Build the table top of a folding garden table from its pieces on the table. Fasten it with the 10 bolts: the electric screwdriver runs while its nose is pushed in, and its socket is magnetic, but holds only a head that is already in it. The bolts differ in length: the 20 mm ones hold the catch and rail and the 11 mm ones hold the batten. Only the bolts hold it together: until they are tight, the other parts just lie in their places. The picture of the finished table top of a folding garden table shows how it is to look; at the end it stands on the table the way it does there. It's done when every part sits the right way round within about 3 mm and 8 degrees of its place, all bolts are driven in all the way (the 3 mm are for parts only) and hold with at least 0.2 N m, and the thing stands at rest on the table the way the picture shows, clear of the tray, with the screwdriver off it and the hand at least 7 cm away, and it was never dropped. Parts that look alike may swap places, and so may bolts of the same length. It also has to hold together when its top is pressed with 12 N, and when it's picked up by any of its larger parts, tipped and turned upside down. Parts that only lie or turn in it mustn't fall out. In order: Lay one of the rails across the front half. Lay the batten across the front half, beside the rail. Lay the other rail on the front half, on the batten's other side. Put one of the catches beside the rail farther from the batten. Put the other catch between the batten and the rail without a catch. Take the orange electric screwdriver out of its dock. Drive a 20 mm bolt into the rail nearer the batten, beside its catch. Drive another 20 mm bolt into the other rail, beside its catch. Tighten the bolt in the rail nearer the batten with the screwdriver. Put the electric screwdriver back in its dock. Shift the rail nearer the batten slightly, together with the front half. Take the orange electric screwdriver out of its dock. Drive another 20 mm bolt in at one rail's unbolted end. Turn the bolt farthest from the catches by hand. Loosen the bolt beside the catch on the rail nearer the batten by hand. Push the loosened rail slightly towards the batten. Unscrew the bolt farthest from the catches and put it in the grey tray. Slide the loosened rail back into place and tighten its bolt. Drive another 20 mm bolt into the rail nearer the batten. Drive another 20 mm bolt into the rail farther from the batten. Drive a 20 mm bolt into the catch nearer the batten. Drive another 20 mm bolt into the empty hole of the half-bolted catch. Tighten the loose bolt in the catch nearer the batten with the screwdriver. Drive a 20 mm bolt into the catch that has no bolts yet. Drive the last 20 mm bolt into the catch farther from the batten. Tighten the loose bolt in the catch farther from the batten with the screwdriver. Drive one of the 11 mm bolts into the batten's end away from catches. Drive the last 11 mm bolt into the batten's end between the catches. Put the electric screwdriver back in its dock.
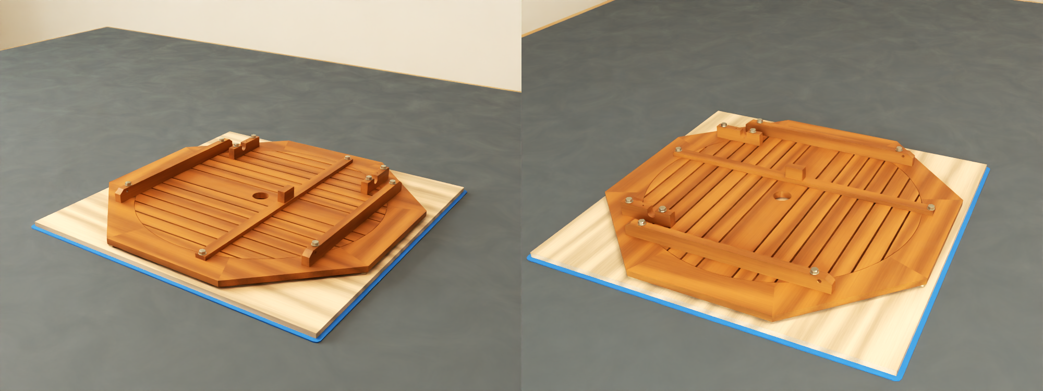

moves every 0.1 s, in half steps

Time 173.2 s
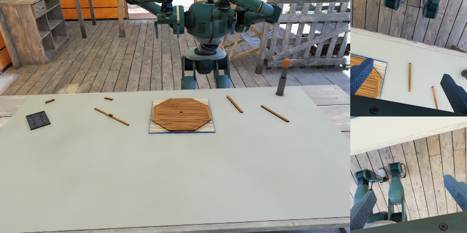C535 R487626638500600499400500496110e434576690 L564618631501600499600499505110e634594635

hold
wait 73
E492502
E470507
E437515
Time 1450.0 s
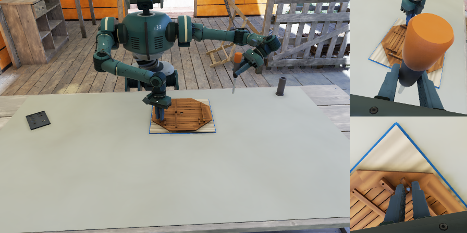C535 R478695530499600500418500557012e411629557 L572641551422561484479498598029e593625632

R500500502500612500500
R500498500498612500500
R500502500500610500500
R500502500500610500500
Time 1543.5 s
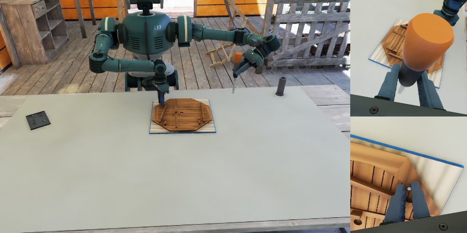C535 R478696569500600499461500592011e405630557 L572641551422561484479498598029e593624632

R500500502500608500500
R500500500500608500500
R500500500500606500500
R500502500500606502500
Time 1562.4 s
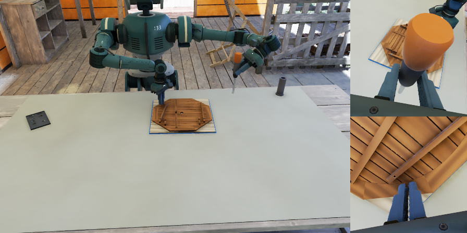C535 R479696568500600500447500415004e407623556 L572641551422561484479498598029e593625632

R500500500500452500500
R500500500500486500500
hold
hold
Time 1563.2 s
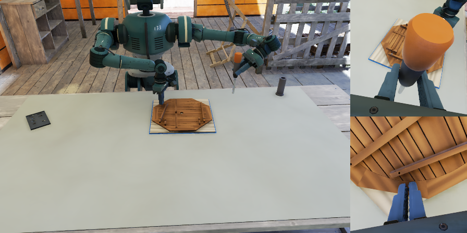C535 R479696568500600500466500406004e407623556 L572641551422561484479498598029e593625632

R500500500500500500507
hold
hold
hold
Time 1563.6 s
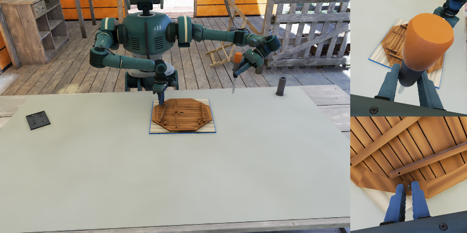C535 R479696568500600500466500406011e407623556 L572641551422561484479498598029e593625632

R500500500500528500500
R500500500500572500500
R500500500500598500500
R498500500500606500500
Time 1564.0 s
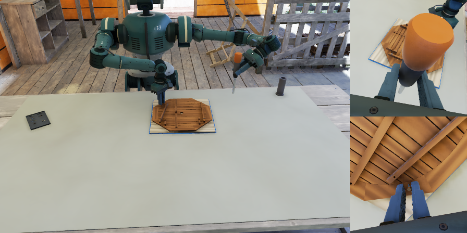C535 R479696568500600500429500430011e407624557 L572641551422561484479498598029e593625632

R498500500500606500500
R500500500500606500500
R500500500500608500500
R500500500500608500500
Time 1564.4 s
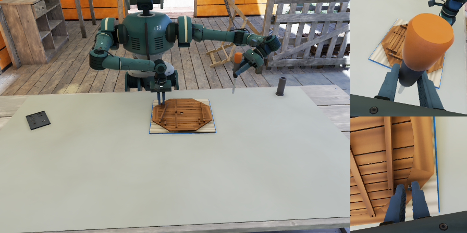C535 R478696568500600500400500503011e406626557 L572641551422561484479498598029e593625632

R500500500500606500500
R500500500498606500500
R500500500498606500500
R500500502500606500500
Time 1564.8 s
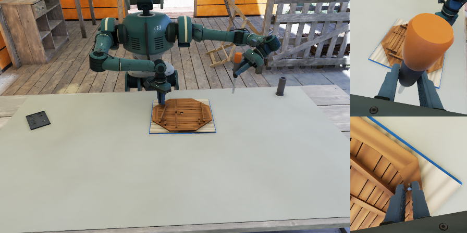C535 R478696569500600499433501574011e406628557 L572641551422561484479498598029e593625632

R500500502500608500500
R500500500500608500500
R500502500500606500500
R500502500500606500500
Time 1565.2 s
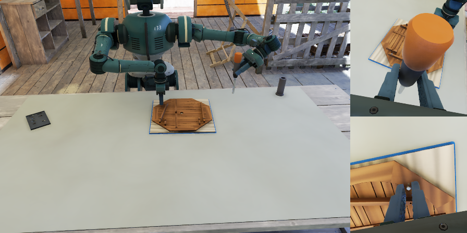C535 R479696569499600500507500600011e405631557 L572641551422561484479498598029e593625632

R500500500500606500500
R500498500500608500500
R500498500500608500500
R498500500498606500500
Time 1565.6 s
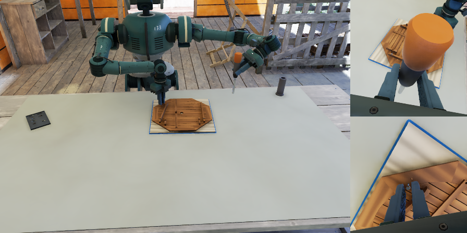C535 R479696569499600500577500564011e405635558 L572641551422561484479498598029e593625632

R500502500498606500500
R500500500500606500500
R500500500500606500500
R500500500500608500500
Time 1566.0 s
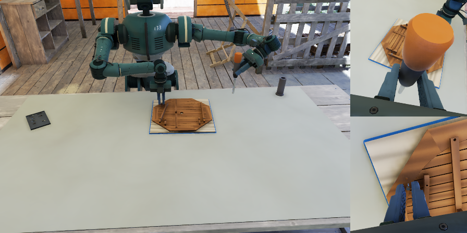C535 R480696569500600500599500490011e405639559 L572641551422561484479498598029e593625632

R500500502500608500500
R500500500500606500500
R500500502500578500500
R500500500500536500488
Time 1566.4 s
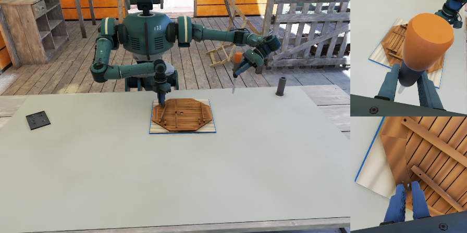C535 R480696568500600500567500426011e405644561 L572641551422561484479498598029e593625632

hold
hold
hold
hold
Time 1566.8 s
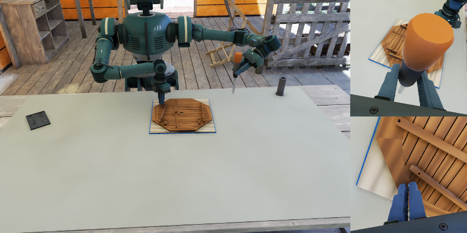C535 R480696568500600500564500424004e405644561 L572641551422561484479498598029e593625632

R500500500500472500500
R500500498500428500500
R500500498500402500500
R500500498500394500500
